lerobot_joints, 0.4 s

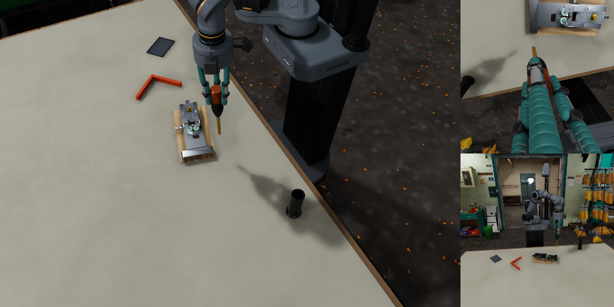R joints 32 -79 24 84 -24 85 -8, 454 198 272, 0 1 -100, 50 -86 -1, 36. Torso joints 741. Base. Camera 740 888 1025, -25 -53 -81, -90 44 -2
{"j1.pos": 31.7, "j2.pos": -78.5, "j3.pos": 24.0, "j4.pos": 84.1, "j5.pos": -24.2, "j6.pos": 84.9, "j7.pos": -8.2, "grip.pos": 28, "t1.pos": 741.1, "forward.pos": 0.0, "left.pos": 0.0, "turn_left.pos": 0.0}

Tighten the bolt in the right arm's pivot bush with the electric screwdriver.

{"j1.pos": 39.7, "j2.pos": -73.8, "j3.pos": 21.9, "j4.pos": 88.6, "j5.pos": -23.5, "j6.pos": 82.2, "j7.pos": -19.7, "grip.pos": 19, "t1.pos": 741.2, "forward.pos": 0.0, "left.pos": 0.0, "turn_left.pos": 0.0}
